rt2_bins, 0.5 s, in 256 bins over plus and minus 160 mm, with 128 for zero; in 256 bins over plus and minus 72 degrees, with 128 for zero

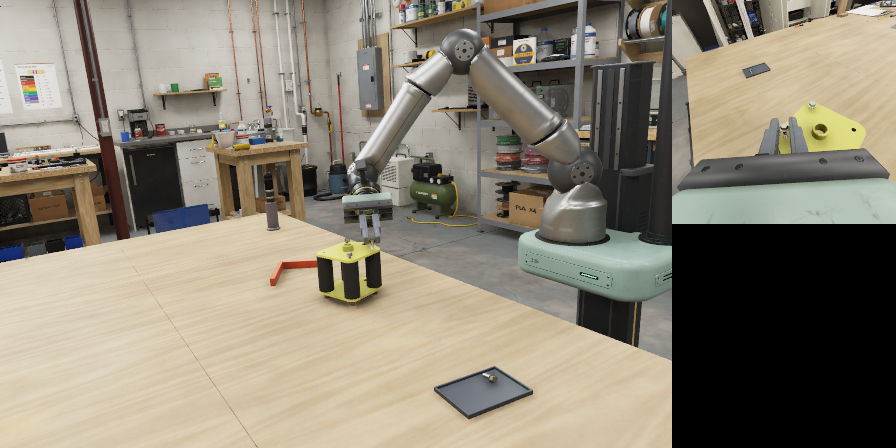R 533 -130 131, 44 77 -46, 87 -50 -1, 13. Base. Camera 1106 738 426, -48 -85 -24, -86 50 -7

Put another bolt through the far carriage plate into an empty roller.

0 125 122 125 149 116 127 254 128 128 128
